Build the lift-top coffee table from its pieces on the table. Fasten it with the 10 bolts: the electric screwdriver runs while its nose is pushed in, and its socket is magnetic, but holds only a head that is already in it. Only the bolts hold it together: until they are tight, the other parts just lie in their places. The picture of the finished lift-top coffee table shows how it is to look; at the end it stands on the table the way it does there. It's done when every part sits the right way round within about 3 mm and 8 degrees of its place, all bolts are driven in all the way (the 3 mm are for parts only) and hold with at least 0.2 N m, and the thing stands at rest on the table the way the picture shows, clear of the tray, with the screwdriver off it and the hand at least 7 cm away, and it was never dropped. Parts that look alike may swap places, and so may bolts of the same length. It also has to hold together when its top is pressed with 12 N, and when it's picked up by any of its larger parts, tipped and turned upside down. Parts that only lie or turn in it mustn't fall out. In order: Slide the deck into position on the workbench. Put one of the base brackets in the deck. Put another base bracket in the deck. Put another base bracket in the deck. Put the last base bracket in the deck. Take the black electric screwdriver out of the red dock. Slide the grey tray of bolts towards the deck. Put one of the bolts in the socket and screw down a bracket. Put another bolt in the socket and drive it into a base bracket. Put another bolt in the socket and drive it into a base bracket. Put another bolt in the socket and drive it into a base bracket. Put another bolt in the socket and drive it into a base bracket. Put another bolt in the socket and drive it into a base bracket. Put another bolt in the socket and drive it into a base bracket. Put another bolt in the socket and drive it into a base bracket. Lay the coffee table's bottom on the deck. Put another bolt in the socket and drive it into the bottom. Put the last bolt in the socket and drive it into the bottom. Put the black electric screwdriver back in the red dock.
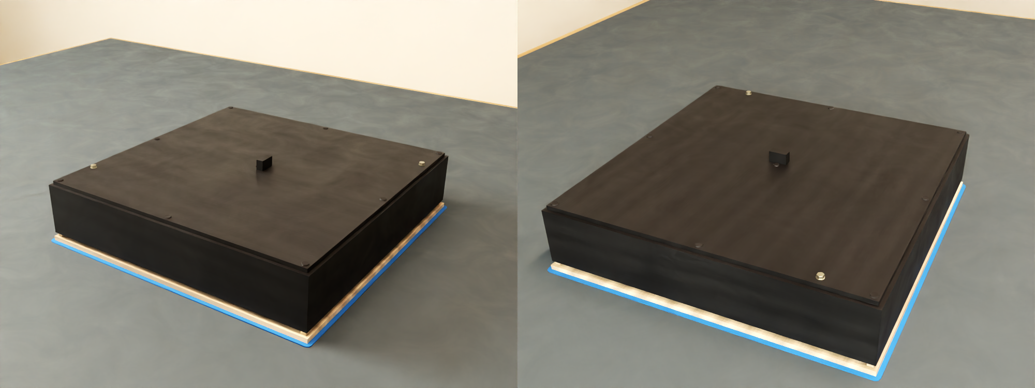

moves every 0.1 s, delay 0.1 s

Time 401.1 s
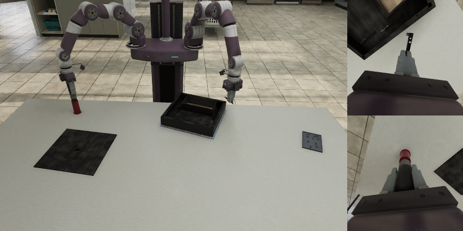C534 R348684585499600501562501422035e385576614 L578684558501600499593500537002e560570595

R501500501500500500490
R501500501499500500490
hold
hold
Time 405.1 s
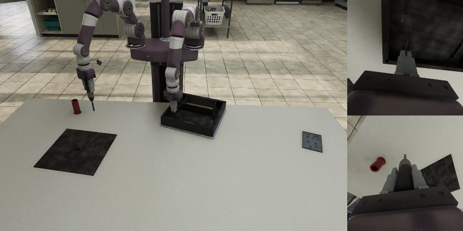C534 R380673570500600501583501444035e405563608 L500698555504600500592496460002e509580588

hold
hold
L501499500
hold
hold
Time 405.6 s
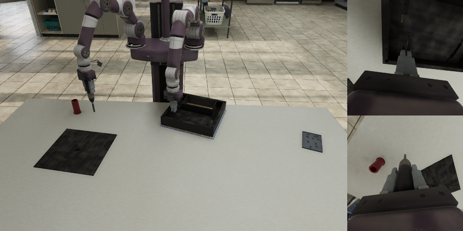C534 R380674570500600501583501444035e405564608 L500698555504600500592496460002e509580588

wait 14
L501502501
L501506502
L502513502
L502519502501500500500
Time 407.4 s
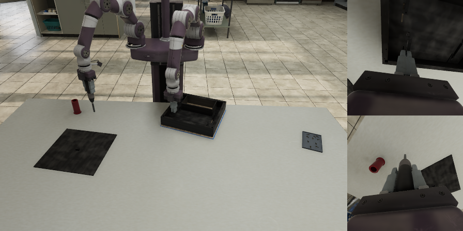C534 R380674570500600501583501444035e405564608 L500699555504600500592496460002e509581587

L502521502
L502520502
L502517501
L501514501
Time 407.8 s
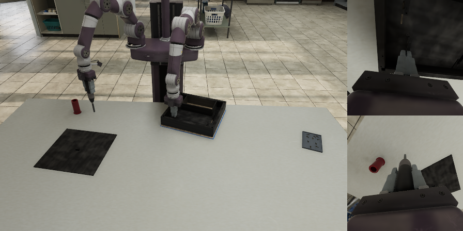C534 R380674570500600501583501444035e405564608 L500709556504600501592496460002e508590584

L501510501
L501506501
L501503501
hold
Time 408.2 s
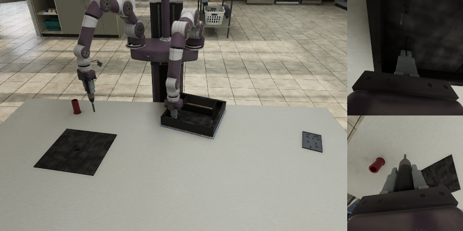C534 R380674570500600501583501444035e405564608 L500713556504600501592496460002e508593584

hold
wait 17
L501500500
L501501500
L501501501
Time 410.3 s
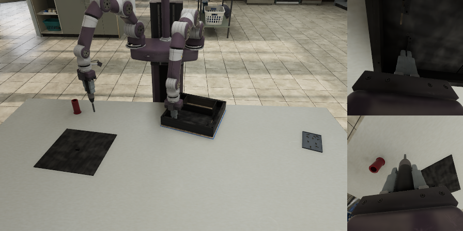C534 R380674570500600501583501444035e405564608 L500713556504600501592496460002e508593584

hold
L502500501
L502501501
L501501502
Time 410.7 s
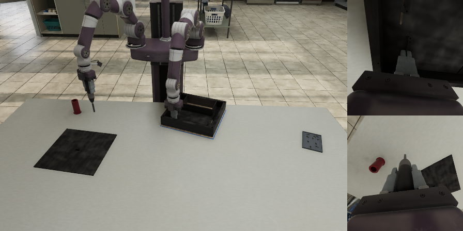C534 R380674570500600501583501444035e405564608 L500714556504600501592496460002e508593584

hold
L500501502
hold
L500501501
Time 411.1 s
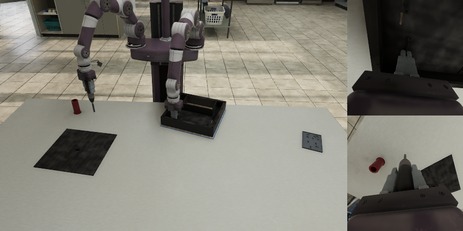C534 R380674570500600501583501444035e405564608 L500714556504600501592496460002e508594584

hold
L501500501
L502500500500501500500
hold
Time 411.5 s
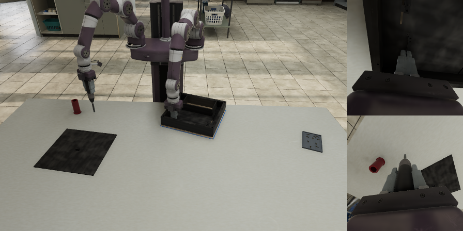C534 R380674570500600501583501444035e405564608 L500715556504600501592496460002e508594583

L502500501
L502500502
hold
L501501502
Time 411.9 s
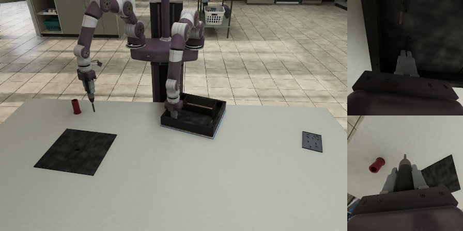C534 R380674570500600501583501444035e405564608 L500715556504600500591496459002e508594583

hold
L501500502
hold
hold
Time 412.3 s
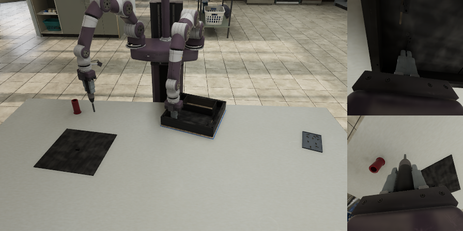C534 R380674570500600501583501444035e405564608 L500715556504600500591496459002e508594583

hold
hold
hold
hold
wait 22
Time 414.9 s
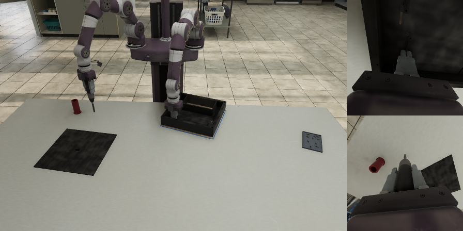C534 R380674570500600501583501444035e405564608 L500715556505600500591496459002e508594584

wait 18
L501500501
L501500501501500500514
L501500501501500500505
hold
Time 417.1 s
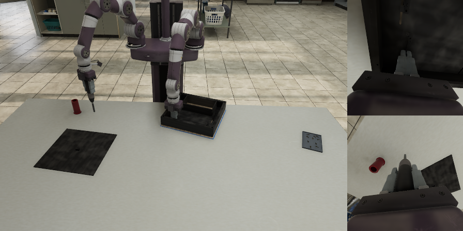C534 R380674570500600501583501444035e405564608 L500715556505600501591496459016e508595583

L501499500499500500495
L501499500499500500504
hold
hold
